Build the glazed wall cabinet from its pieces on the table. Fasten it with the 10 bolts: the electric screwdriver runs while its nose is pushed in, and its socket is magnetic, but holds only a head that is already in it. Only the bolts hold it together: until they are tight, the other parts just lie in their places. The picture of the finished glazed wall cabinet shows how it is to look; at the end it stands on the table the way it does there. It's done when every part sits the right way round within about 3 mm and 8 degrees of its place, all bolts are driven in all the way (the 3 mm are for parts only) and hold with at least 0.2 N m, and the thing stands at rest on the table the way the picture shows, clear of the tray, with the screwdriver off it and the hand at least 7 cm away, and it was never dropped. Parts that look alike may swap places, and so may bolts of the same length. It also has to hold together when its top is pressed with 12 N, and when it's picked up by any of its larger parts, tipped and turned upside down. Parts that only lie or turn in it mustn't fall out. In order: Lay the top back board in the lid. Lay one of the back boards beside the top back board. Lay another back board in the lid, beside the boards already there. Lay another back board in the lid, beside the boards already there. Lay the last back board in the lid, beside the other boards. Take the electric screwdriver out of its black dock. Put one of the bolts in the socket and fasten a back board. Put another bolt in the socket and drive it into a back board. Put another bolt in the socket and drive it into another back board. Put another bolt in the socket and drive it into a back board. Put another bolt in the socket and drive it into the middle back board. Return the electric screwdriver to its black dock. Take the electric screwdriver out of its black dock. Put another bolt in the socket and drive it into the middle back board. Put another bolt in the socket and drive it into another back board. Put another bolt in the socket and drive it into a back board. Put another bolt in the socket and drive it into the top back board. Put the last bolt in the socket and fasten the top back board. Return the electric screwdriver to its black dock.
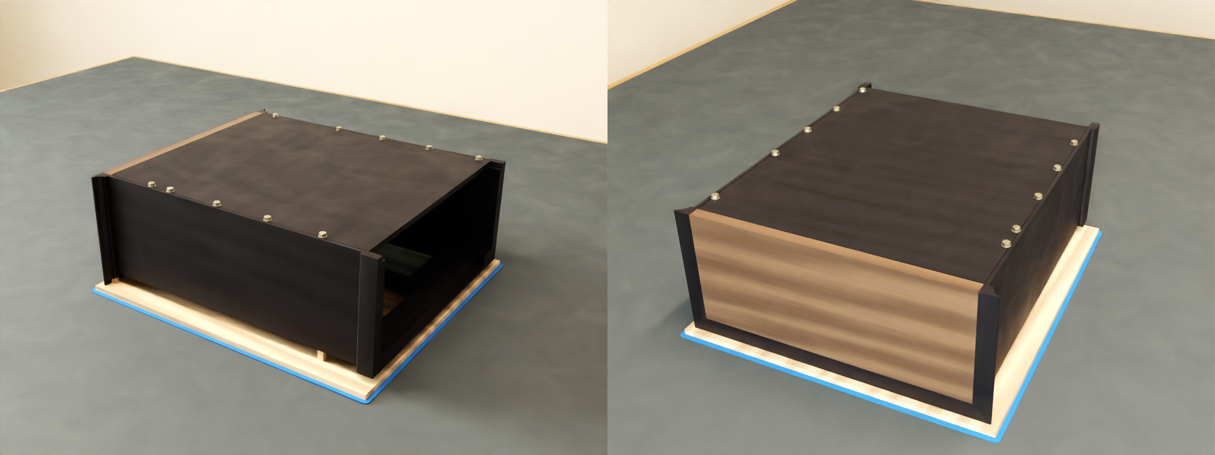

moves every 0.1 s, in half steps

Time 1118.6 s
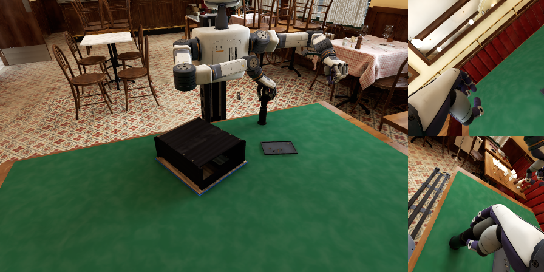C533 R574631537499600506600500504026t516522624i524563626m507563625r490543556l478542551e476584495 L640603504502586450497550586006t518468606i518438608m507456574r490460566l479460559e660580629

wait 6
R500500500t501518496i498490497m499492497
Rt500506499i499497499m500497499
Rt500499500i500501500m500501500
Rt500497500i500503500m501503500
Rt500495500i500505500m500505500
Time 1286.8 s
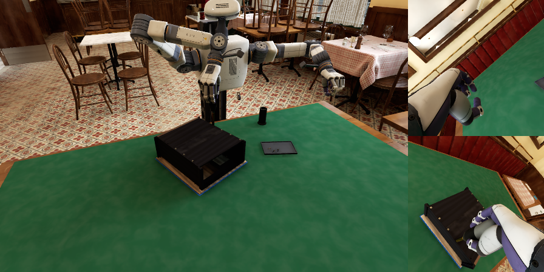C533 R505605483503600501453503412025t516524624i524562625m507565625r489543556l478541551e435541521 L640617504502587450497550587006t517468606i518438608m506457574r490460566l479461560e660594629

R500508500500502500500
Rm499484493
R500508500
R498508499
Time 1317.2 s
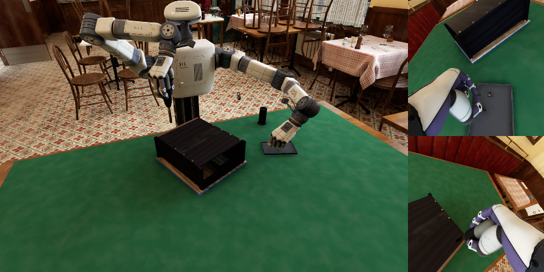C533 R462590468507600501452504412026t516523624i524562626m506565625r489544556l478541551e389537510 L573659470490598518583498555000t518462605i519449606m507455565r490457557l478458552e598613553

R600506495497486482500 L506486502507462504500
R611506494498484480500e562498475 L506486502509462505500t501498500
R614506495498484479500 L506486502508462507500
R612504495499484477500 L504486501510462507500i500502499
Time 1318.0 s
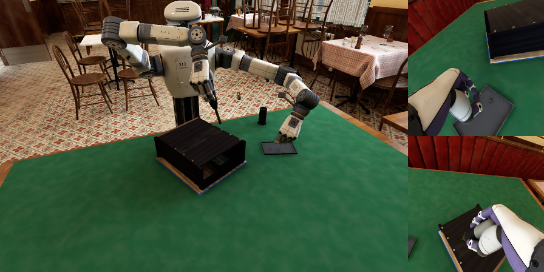C533 R507594466534594504475513404026t516523624i524562626m506565625r489544556l478541551e414540499 L575654471470593522545494589000t518461606i519449607m507455565r490457557l478458552e604611562

R617510492501484477500 L508486502513466519500
R617506494503484478500 L507486504513468521500i501503498
R615506493503484478500e570530484 L507484504512470522500e509494517
R611508492503484478500 L507484504512472522500
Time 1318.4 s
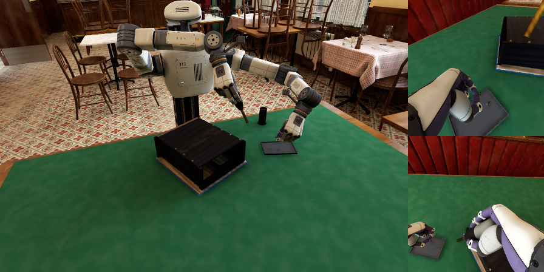C533 R531596464546588510488518402026t516523624i524562626m506565625r489544556l478541551e428546495 L575650471453586521525490596000t518461606i520449607m507455565r490457557l478458552e606611566

R606508495503484478500m500487495 L507486504513472525500
R598508494504486480500 L507486504512474529500
R587508495503488482500e558534495 L509486505510476530500
R565514499502492488500 L509486505509480532500
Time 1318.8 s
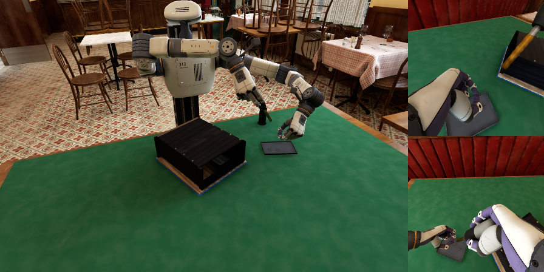C533 R551598464556581518500521402026t515524624i524562626m507565625r489544556l478541551e441554493 L576647472434573517510486598000t518461606i520449607m507455565r490457557l478458552e607611569

R539516502 L510484503508480534500
R516510501 L507488504508482534500
R502502499501500498500 L505488504508484536500
L505490504507486538500
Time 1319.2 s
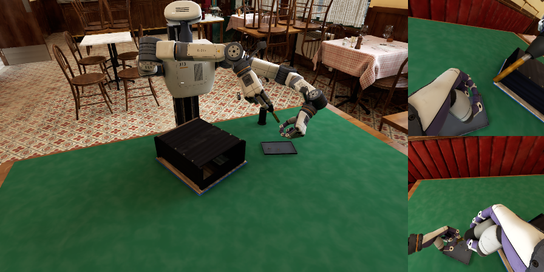C533 R557600464558579519502522402026t515524624i524562626m507565625r489544556l478541551e446556493 L577644472419557512502482598000t518461606i520449607m507455565r490457557l478458552e607614572

L505490504505488537500
L505490504505490537500
L503490503503492539500
L503492503503494539500
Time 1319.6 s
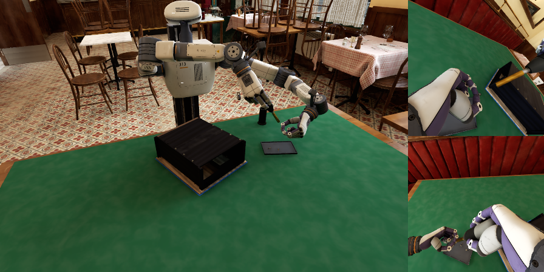C533 R556600464558579519502522402026t515524624i524562626m507565625r489544556l478541551e445556493 L578641473406534507499478597000t518461606i520449607m507455565r490457557l478458552e606619574

L503492503502496540500
L503492503502496540500
L501490502502496540500e482542499
L499488502503498539500e478548497
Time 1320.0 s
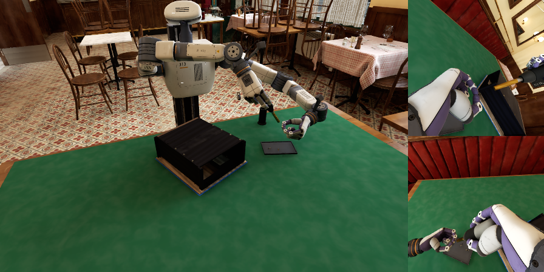C533 R556600464558579519502522402026t515524624i524562626m507565625r489544556l478541551e445556493 L578638473400503504503476597000t518461606i520449607m507455565r490457557l478458552e604625574

L496484501502500534500
L486476498502500521500e485530500
L482472497
L488480498
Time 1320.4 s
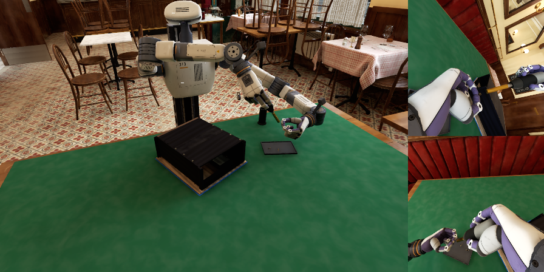C533 R556600464558579519502522402026t515524624i524562626m507565625r489544556l478541551e445556493 L576633473401487503506476597000t518461606i520449607m507455565r490457557l478458552e601632573

L496492501
hold
hold
hold
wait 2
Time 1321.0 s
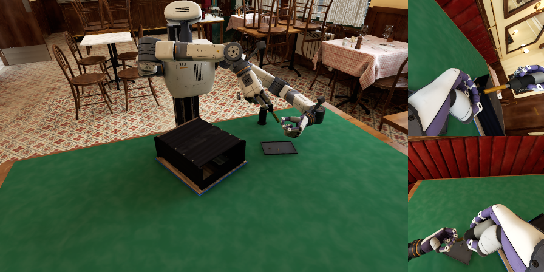C533 R556600464558579519502522402026t515524624i524562626m507565625r489544556l478541551e445556493 L576632473401487503506476597000t518461606i520449607m507455565r490457557l478458552e601631574

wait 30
R500498500498498499500 L498500499e495506496
R499498502496494499500 L495498496502504499500
R499498502492490498500 L492498493505506497500e493504483
R498498501490486497500 L488496492507508496500
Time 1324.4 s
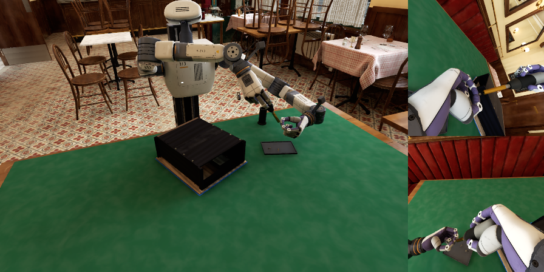C533 R557600464558579519506519402026t515524624i524562626m507565625r489544556l478541551e444557492 L575632472401488505508474596000t518461606i520449607m507455565r490457557l478458552e600632572

R498496501490486497500 L488498492507506496500
L489496495e493502488
R499498502m499486494 L492494498500502500500
L494496500
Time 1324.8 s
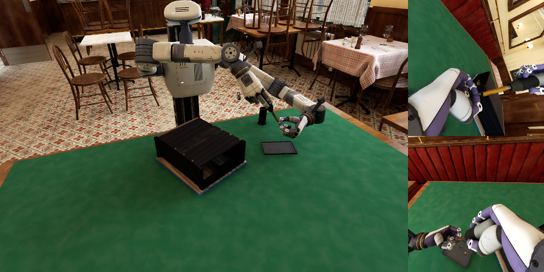C533 R556600464558579519512515402026t515523624i524562626m507565625r489544556l478541551e443557491 L573632471401489508511471595000t518461606i520449607m507455565r490457557l478458552e599632569

L498494499
L496496499
hold
L498498501
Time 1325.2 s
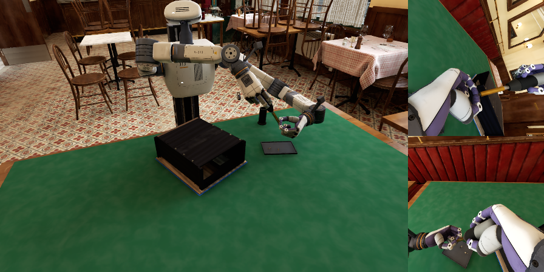C533 R556600464558579519512515402025t515524624i524562626m506565625r489544556l478541551e443557491 L572631471401489508511471595000t518461606i520449607m507455565r490457557l478458552e599632569

L498498501501500498500
L498498501499500496500
L498500499499502491500
L500498500499506483500
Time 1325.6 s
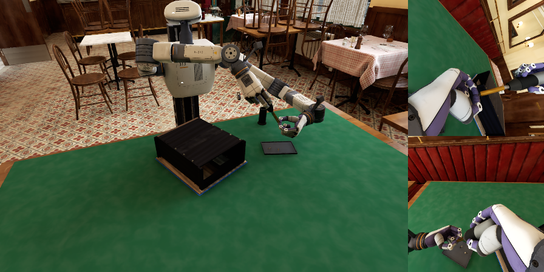C533 R556600464558579519512515402025t515524624i524562626m506565625r489544556l478541551e443557491 L572631471401492508510471595000t518461606i520449607m507455565r490457557l478458552e599632569

R500498500 L502496499497508474500
L504496499497508470500
L502498499495508467500
L502496501496510465500
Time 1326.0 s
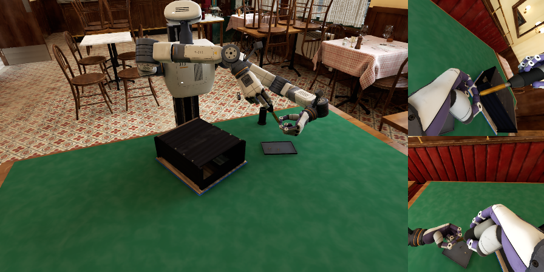C533 R556600464558579519512515402025t515524624i524562626m506565625r489544556l478541551e443557491 L573631471401508513510471595000t518461606i520449607m507455565r490457557l478458552e601627567

L500494500496510465500
L501494498497510468500
R500498500502502501500 L501496498497508470500
R500498500506508500500 L502494499496502474500
